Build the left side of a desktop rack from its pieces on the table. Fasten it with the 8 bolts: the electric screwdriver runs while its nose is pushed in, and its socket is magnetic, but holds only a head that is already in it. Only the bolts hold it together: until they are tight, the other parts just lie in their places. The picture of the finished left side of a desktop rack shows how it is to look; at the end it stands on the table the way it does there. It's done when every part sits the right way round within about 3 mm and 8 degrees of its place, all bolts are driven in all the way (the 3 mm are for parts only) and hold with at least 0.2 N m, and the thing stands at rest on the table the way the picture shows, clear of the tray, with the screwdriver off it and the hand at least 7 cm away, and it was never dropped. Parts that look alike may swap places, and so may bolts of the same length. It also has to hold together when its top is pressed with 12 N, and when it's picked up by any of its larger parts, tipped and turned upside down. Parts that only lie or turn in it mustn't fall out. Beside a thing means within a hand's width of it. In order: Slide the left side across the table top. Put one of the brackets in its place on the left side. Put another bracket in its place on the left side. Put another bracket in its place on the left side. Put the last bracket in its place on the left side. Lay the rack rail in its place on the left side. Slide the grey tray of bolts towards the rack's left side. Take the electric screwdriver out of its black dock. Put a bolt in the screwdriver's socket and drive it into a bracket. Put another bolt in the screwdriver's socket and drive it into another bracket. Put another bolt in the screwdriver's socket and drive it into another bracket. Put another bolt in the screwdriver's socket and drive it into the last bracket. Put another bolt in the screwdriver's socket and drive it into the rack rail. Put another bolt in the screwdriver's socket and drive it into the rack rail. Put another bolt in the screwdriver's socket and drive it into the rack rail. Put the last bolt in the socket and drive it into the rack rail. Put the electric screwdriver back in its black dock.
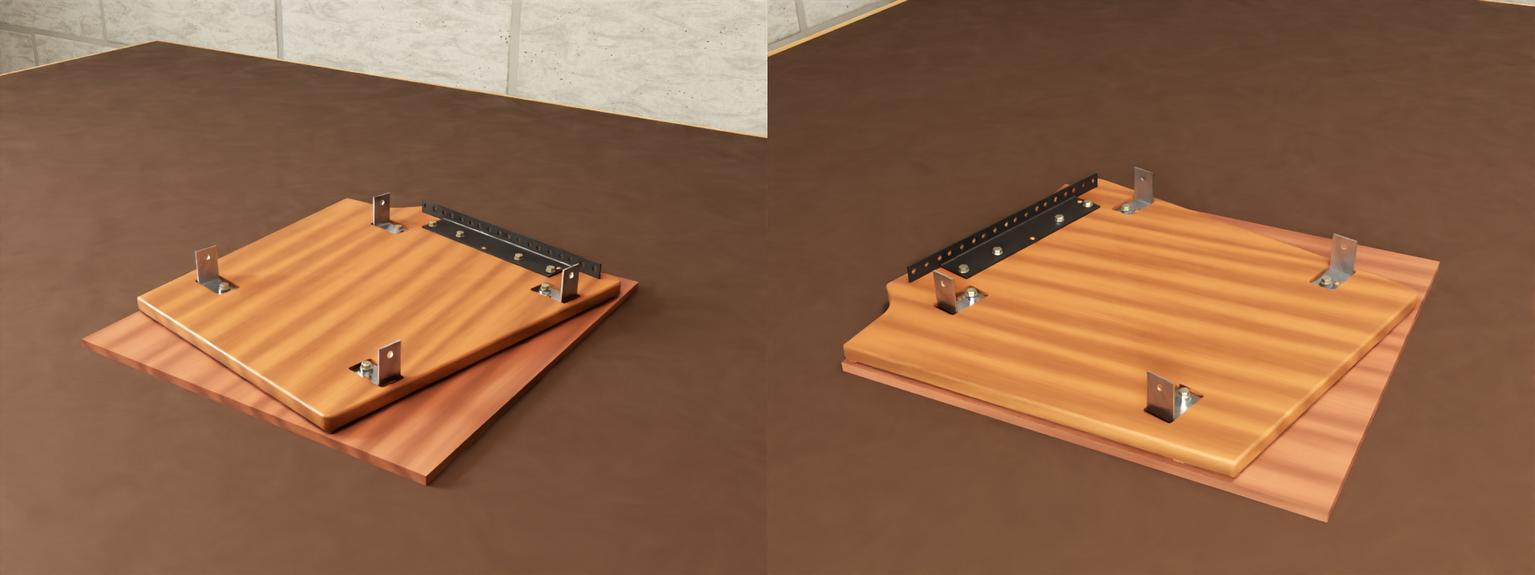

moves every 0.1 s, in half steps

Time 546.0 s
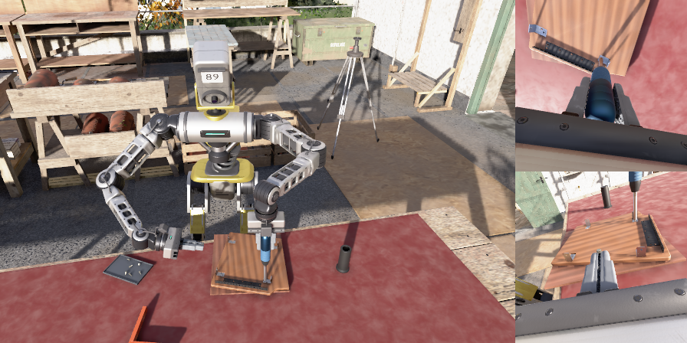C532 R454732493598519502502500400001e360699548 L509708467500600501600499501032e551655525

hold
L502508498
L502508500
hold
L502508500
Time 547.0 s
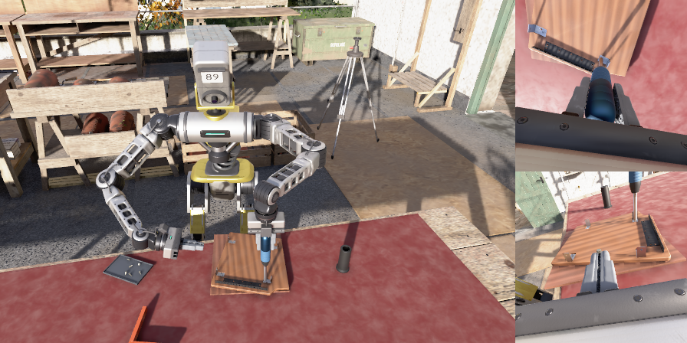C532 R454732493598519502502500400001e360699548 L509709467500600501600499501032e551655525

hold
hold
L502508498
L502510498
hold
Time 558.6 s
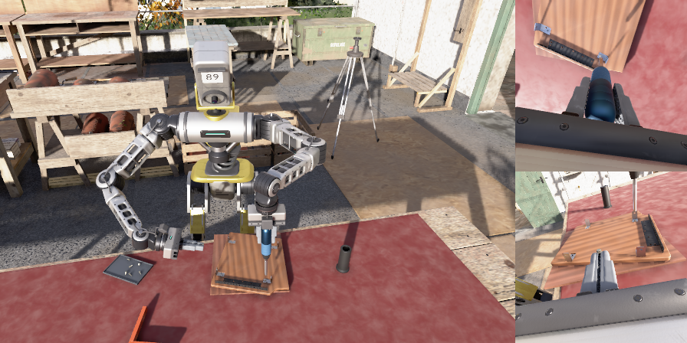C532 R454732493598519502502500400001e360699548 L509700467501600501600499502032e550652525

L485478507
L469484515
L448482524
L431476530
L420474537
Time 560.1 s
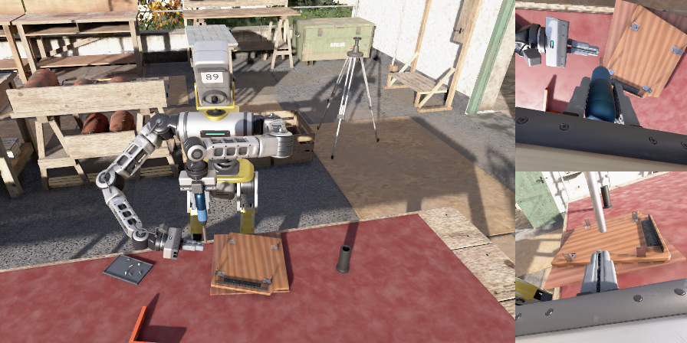C532 R454732493598519502502500400001e360699548 L456686491501600501600499501032e521642519

L487506505
hold
hold
L500498500
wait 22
L498500502
L497506507500498500500
L496510511500496500500
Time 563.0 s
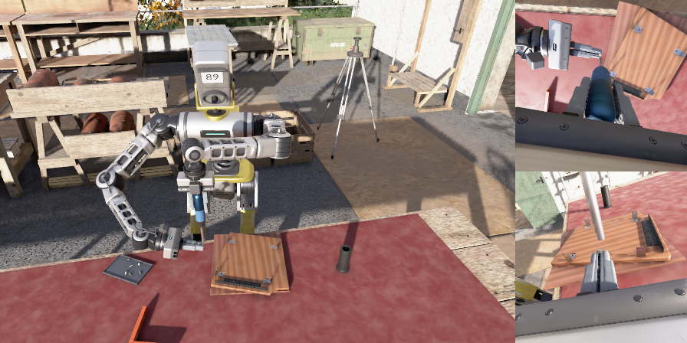C532 R454732493598519502502500400001e360699548 L454687492501600501600499502032e520643519

L496512511
L497510507
L498510502
L500508498
hold
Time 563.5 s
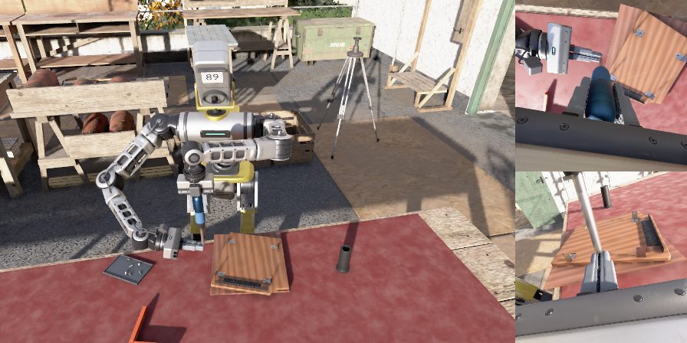C532 R454732493598519502502500400001e360699548 L454690494501600501600499503032e520644519

hold
L502500502
L501500504
hold
L497500503
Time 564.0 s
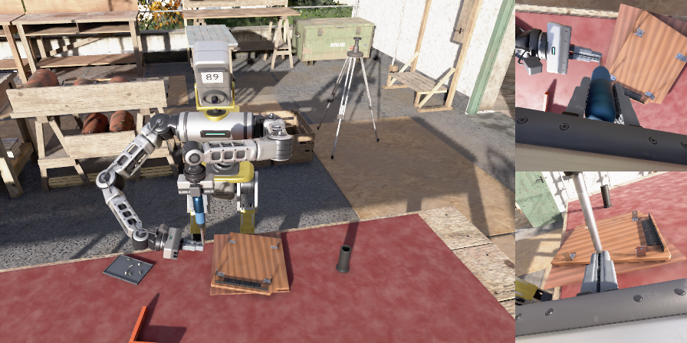C532 R454733493598520502502500400001e360699548 L454691494501600500600499503032e520644519

hold
L496500499
R500498500
L500498498
L502498498
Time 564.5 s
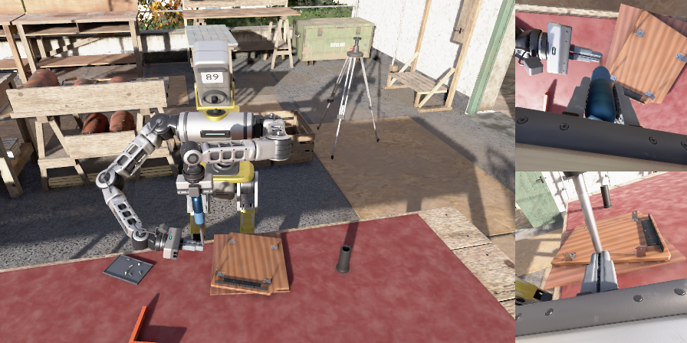C532 R454732493598520502502500400001e360699548 L453691493502600501600498503032e519644519

L503498497
L504500499
L502500502
L501500504
L501500504498508498500
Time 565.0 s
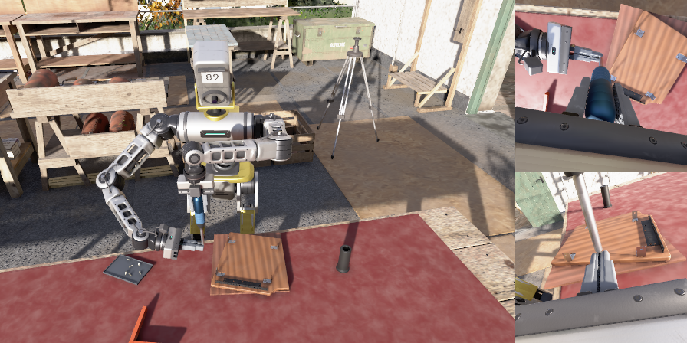C532 R454732493598520502502500400001e360699548 L454691494501600501600499503032e520644519

L500500502500520500500
L500500498502536500500
L498500498500550500500
L498500500500560500500
R500498500500500498500 L500500502500566500500e500500500
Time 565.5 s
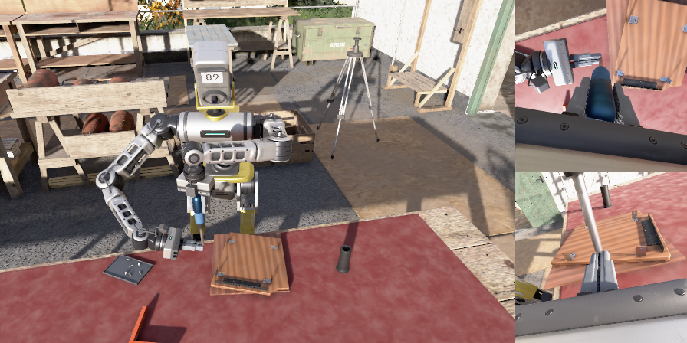C532 R454732493598520502502500400001e360699548 L454691493501600501594499467032e520645518

L500500502500568500500
L500502500500568500500
L500502500500558500500
L502502498500540500500
L502502498500514500500
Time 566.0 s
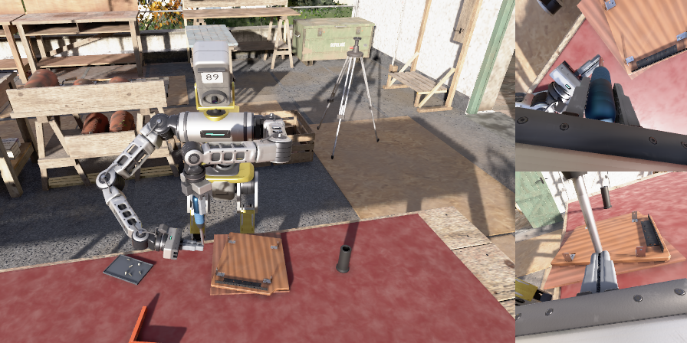C532 R454732493598519501501500400001e360699548 L454691493501600500563499422032e520646518

L502500500500488500500
L502500502500470500500
L500500502500462500500
L500500502500460500500
L497500503500458500500
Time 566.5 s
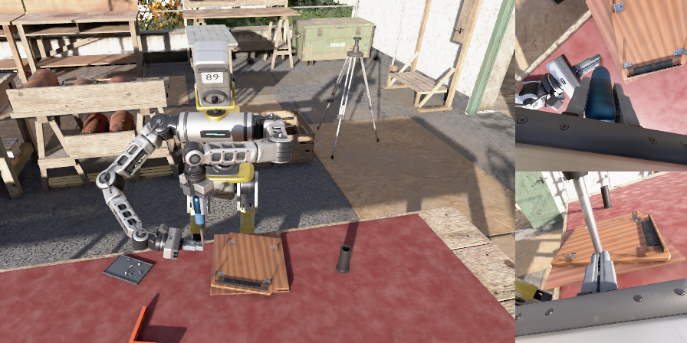C532 R454732493598519502502500400001e360699548 L454691493501600500578500437032e521646518

L496498501500458500500
L498498500500460500500
L500498500500464500500
L500500500500468500500
L500500500500478500500
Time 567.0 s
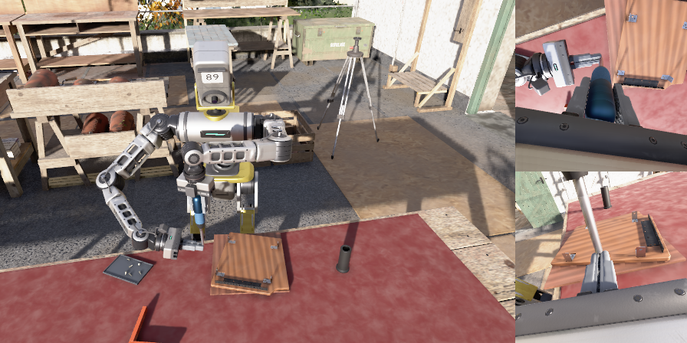C532 R454732493598519502502500400001e360699548 L454691494501600500596499472032e520645518

hold
hold
hold
hold
hold
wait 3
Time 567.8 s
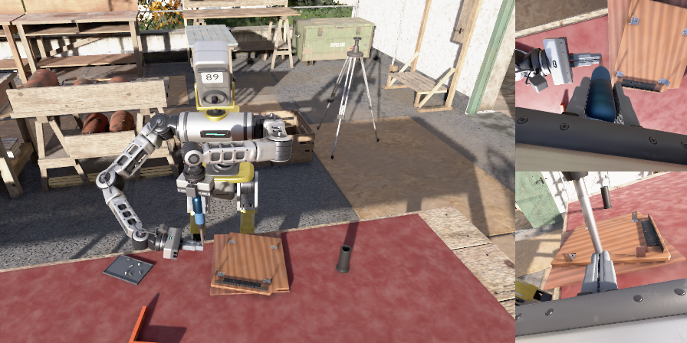C532 R454732493598519502502500400001e360699548 L454691494501600500597499476032e520645518

hold
hold
hold
hold
hold
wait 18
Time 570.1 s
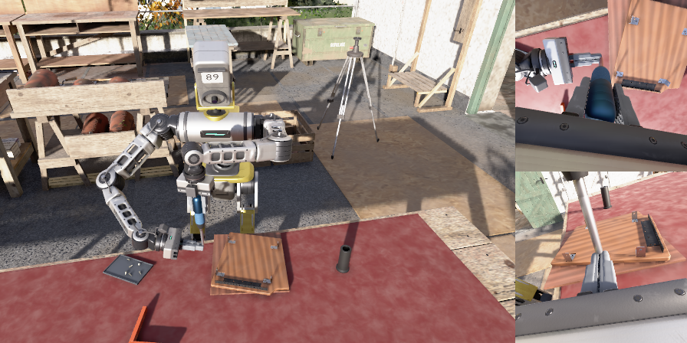C532 R454732493598519502502500400001e360699548 L454691494501600500597499476032e520645518

hold
hold
hold
hold
hold
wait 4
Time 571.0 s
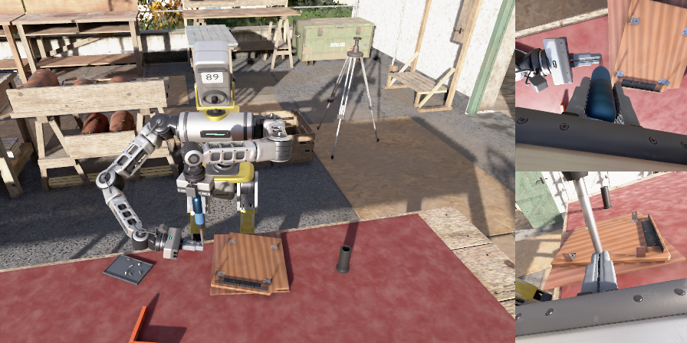C532 R454732493598519502502500400001e360699548 L454691494501600500597499476032e520645518

hold
hold
hold
hold
hold
hold
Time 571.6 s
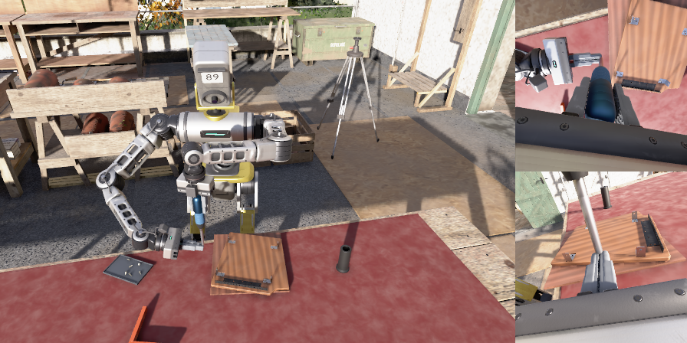C532 R454732493598519502502500400001e360699548 L454691494501600500597499476032e520645518

R500500502500500500514
R500500502500500500513
R500500500
hold
hold
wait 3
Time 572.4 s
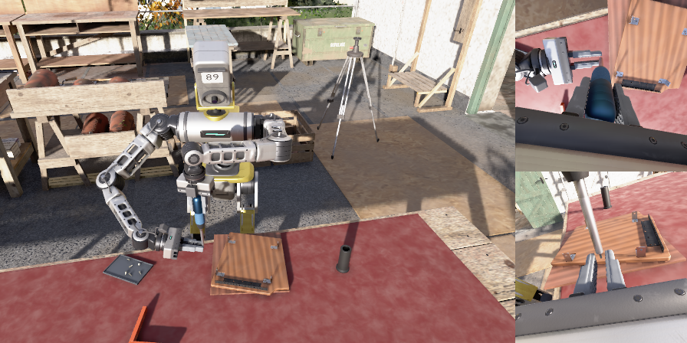C532 R454732493598519501502500400014e360699548 L454692494501600500597499476032e520645518

hold
L500496500
L500494500
L500490500
L502486500
R494500499 L503486497500498500500
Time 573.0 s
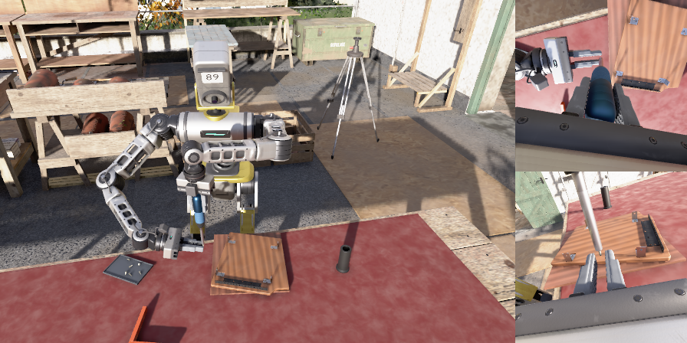C532 R454732493598519502502500400014e360699548 L454690493501600500597499476032e520644519

R485500499 L506488492
R469500501507502505500 L517496478500492500500
R455502500517504511495 L532504462500486500500
R442504497532510524500 L546514449500482500500
R433504495547518535500 L552520439500478500500
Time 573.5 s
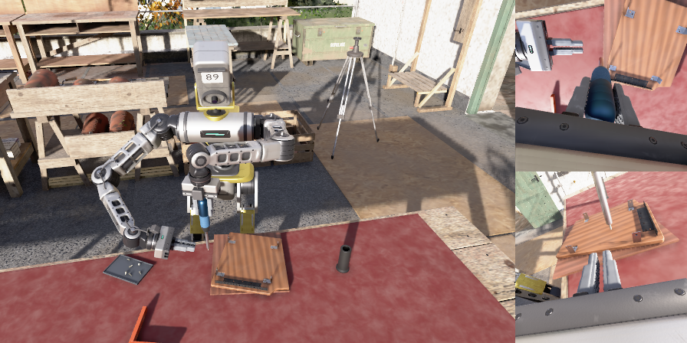C532 R445733493596528501497513401007e355694550 L460690486501600500599499485032e523645519

R429506494561526544500e462418494 L554524439500478500500
R427508494568534548500 L549530446500480500500e516512498
R424506492569544552500 L536536461500486500500
R423506493565550553500 L521538477498492500500
R421510493561556552500 L510534490
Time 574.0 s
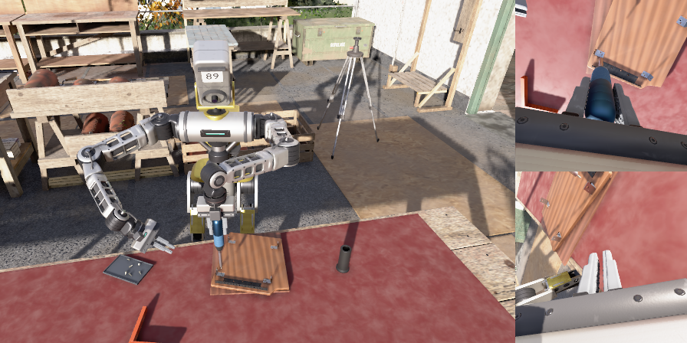C532 R425735491574567499450554432007e348671548 L471699473501600501600499501032e527650518

R421512495555562553500 L503522497500498500500
R421510495547568555500 L498510500
R421510493541572554500
R420510491532578552500
R421510495524578552500e515466486
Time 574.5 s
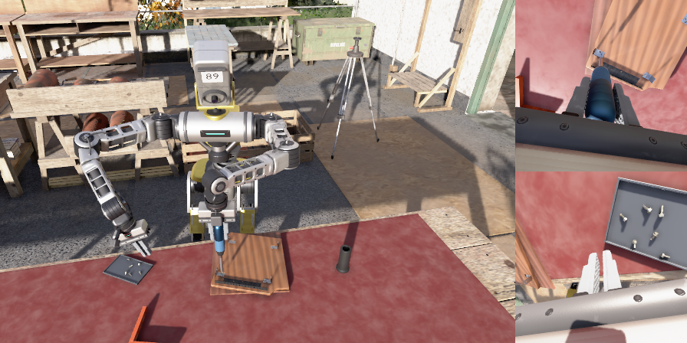C532 R403737489532595499405532503007e349656545 L472703473501600501600499501032e527651518

R432514497516570545500
R446522496511560539500e516498482
R465526498506542527500e511514483 L500496500
R480532502504524516500
R490528502502510508500
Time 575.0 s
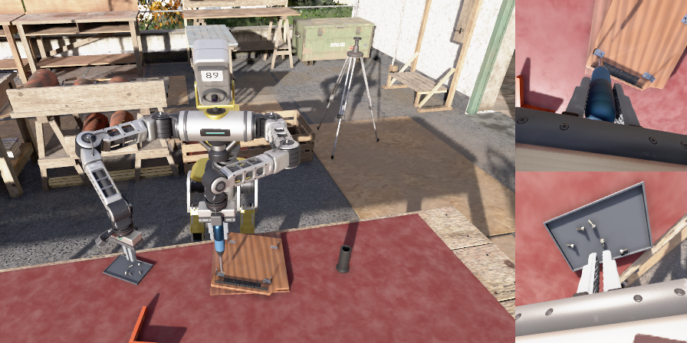C532 R390742489502600500412502548007e352656542 L472702473501600501600499501032e527651518

R496522501
R500510500
hold
hold
hold
hold
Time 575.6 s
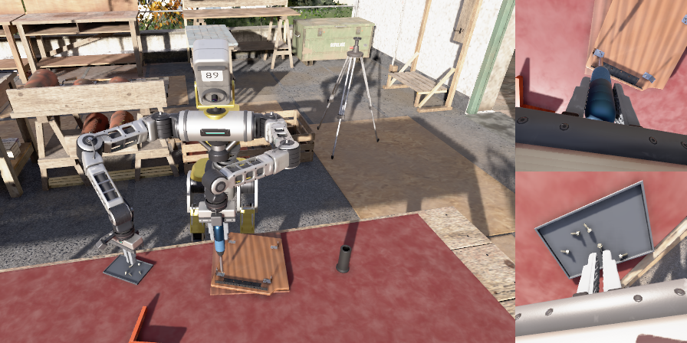C532 R389746489500600500414500550007e353657541 L472703473501600501600499501032e527651518

hold
hold
hold
hold
hold
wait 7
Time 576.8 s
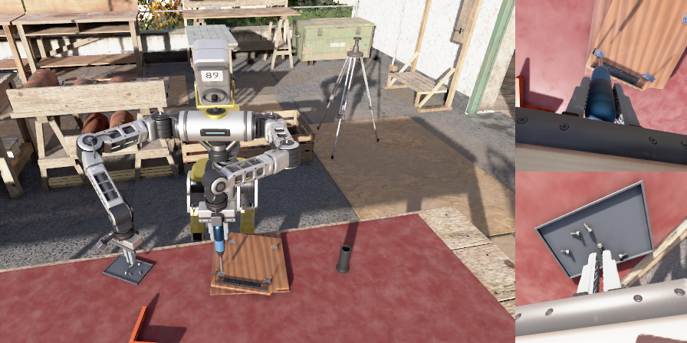C532 R389746489500600500414500550007e353657541 L472703473501600501600499501032e527651518

hold
hold
hold
hold
hold
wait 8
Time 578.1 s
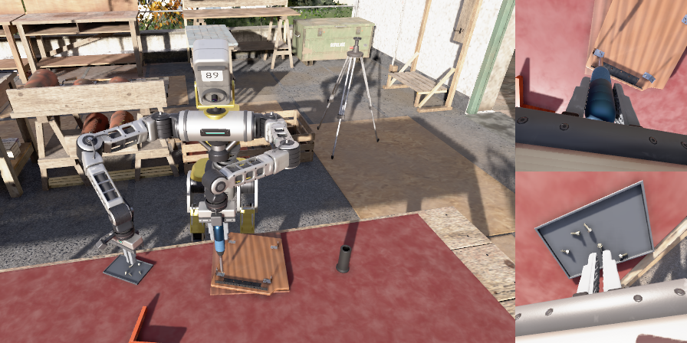C532 R389746489500600500414500550007e353657541 L472703473501600501600499501032e527651518

hold
hold
hold
hold
hold
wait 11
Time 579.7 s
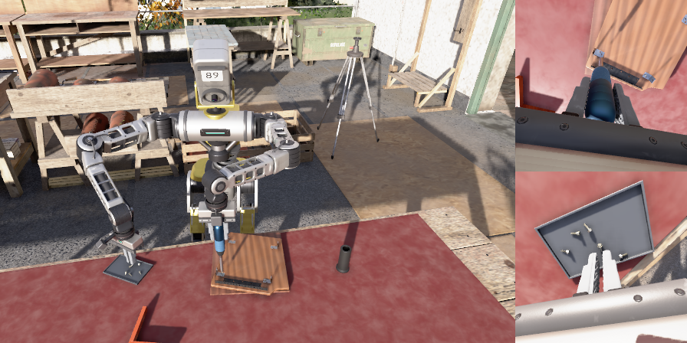C532 R389746489500600500414500550007e353657541 L472703473501600501600499501032e527651518

hold
L500498502
R500506500 L500500502
R500512500 L501504504
R500516502 L501508506
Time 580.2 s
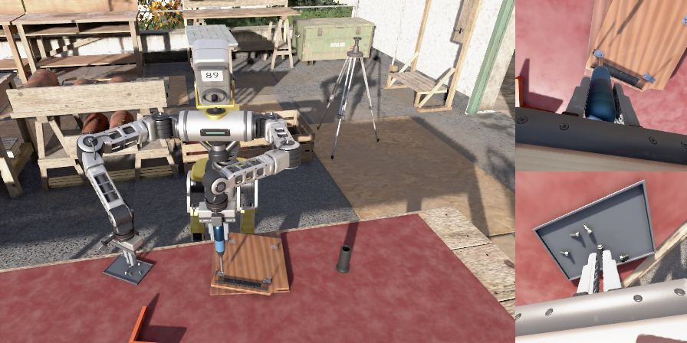C532 R389748489500600500413500550007e353658541 L472704474501600501600499501032e528651518

R500516502 L499510506
R500514500 L499508504
R498510500 L498506502
L500504500
R498502500500502500493 L502502498
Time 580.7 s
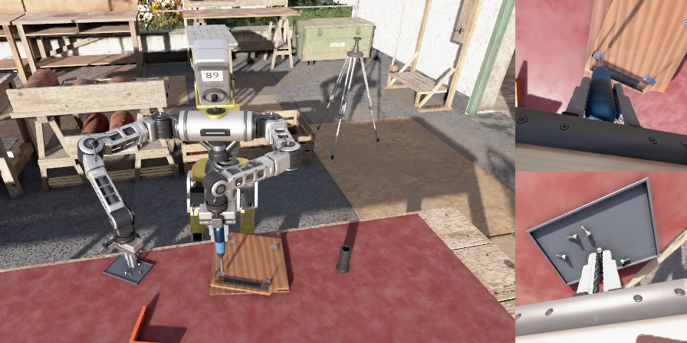C532 R389750489500600500413500550007e353659540 L472706474501600501600499501032e528652518

L502502502
R500502500500500500500 L502500508
L497500505
L493500495
L499502494
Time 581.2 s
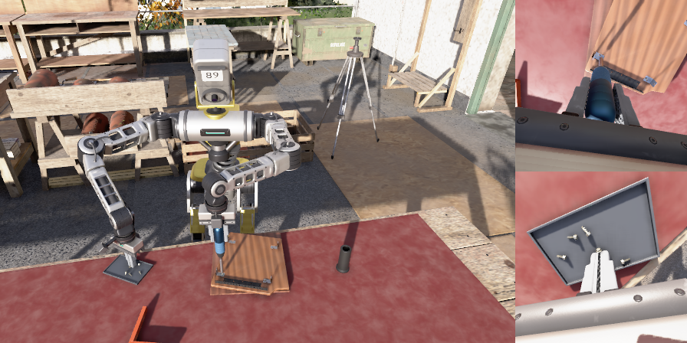C532 R389750489500600500414500551001e353659540 L471706474501600501600499501032e528652518

L506500499
L503498505
R498500500 L495498507
R500492500 L496498499500500498500
R500484500 L500498492
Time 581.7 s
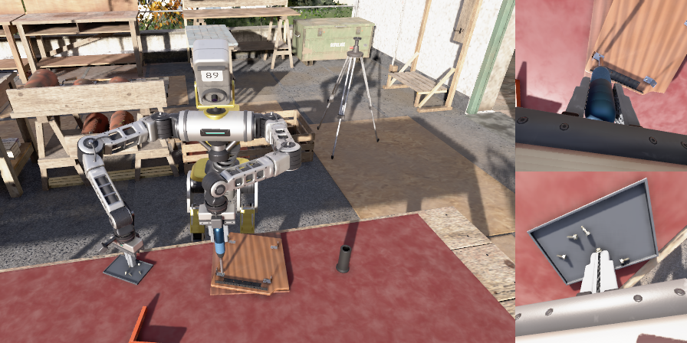C532 R389749489500600500414500551001e353659540 L471707474501600501600499501032e528653518

R502478500 L505498497
R500480500 L506498507
R500488500 L503498505
L500498498
hold
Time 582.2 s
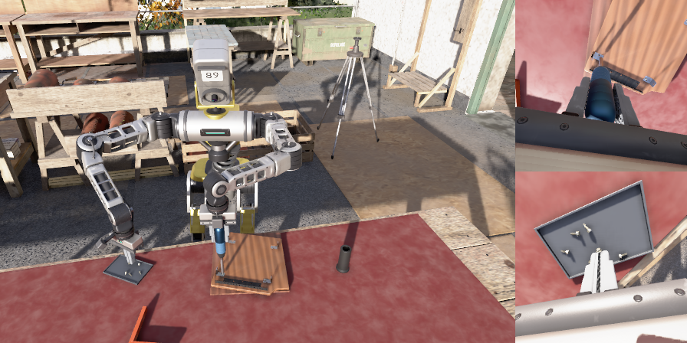C532 R389746489500600500414500551001e352657541 L472707474501600501600499501032e529653518

L498500500
hold
hold
hold
hold
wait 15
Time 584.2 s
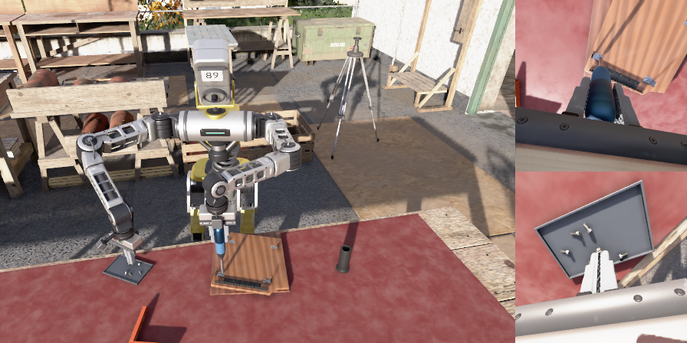C532 R389746489500600500414500551001e353657541 L472707475501600501600499501032e529653518

hold
hold
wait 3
R500496500 L500500500
R500488502 L499500496
R502478502500496498500 L500500498
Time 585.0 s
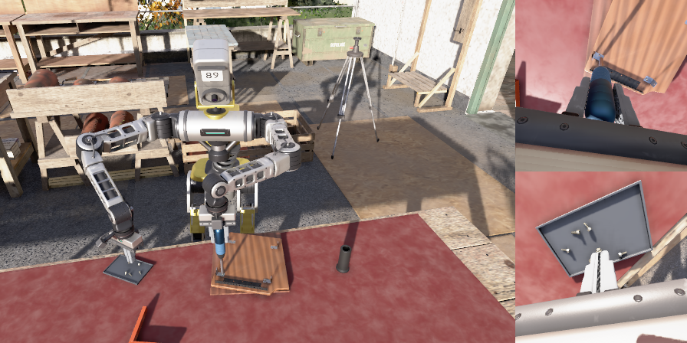C532 R389745489500600500414500551001e352657541 L472707474501600501600499501032e528653518

R510468500498488492500 L501500506
R525464501498474482500 L500500508
R544472504495456470500 L496500501
R561484505489440461500 L497500497
R573492504481428453500 L502500498
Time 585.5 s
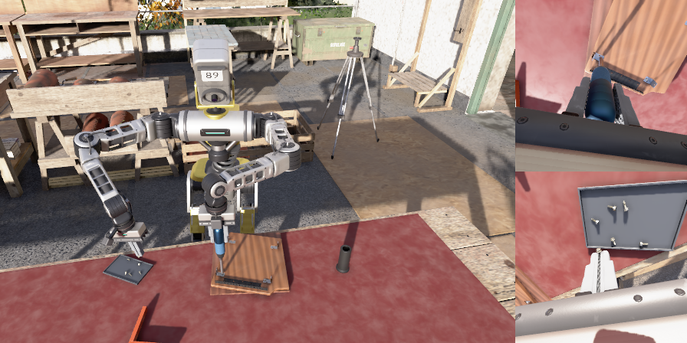C532 R400738490525597499404525513001e349657545 L471707475501600501600499501032e528653518

R579492503474422447500 L506500499
R581492504465424444500 L500500502
R581492504457428446500 L497500503
R579492505449432446500 L498500498
R579492505443436445500 L501500496
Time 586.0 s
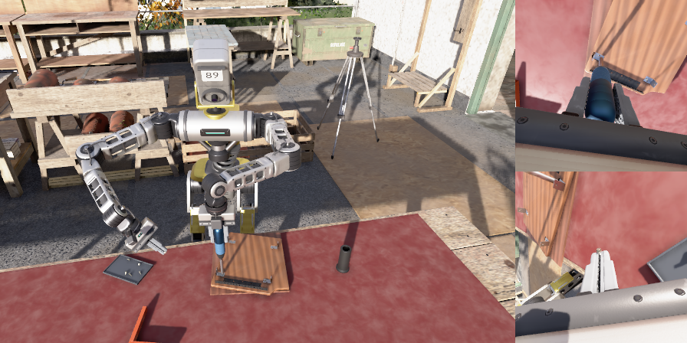C532 R422736491570572500443555439001e347670549 L471708474501600501600499501032e528653518

R577492505437444447500 L504500499
R579490505432452446500 L503502505
R577488505428458446500 L498502502
R573488506429466450500e533574503
R565490506441476458500 L502502498
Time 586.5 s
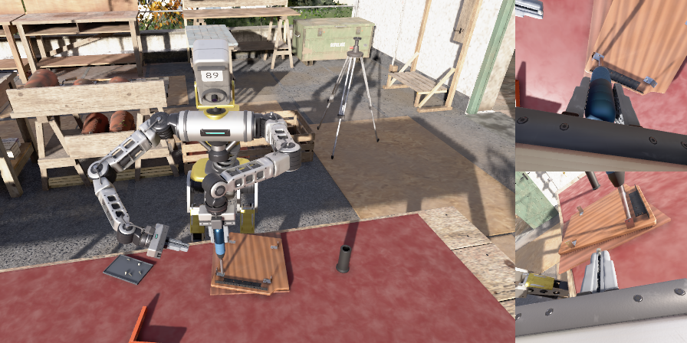C532 R441733492594534501493522403001e353690550 L471708475501600500600499501032e528653518

R559492507456486471500 L506502499
R552496505474492483500 L503502503
R542498503488496492500 L499502504
R529500502495500497500 L498502500
R516500500 L500502498
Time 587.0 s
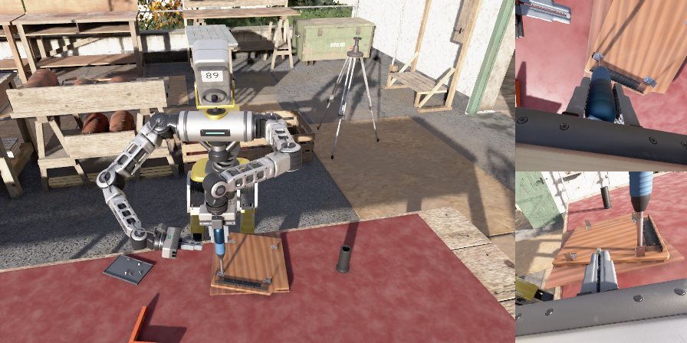C532 R453732493598519501501500400001e360699549 L472708475501600500600499501032e529653518

hold
hold
hold
R500500500
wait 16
L500504500
hold
L500506498
L500508498
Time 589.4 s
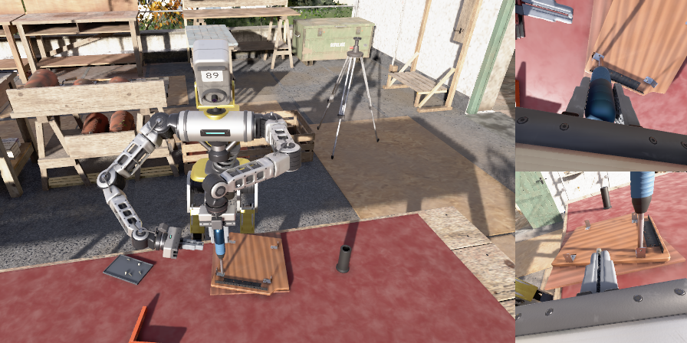C532 R454732493598519501501500400001e361699549 L472708474501600501600499501032e528653518

hold
L502508500
hold
L500508498
L500508498
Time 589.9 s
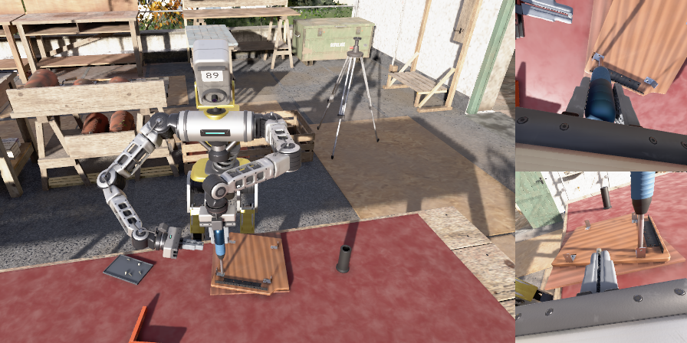C532 R454732493598519501501500400001e361699549 L472708474501600501600499501032e528654518

hold
L500508500
hold
hold
L502508500
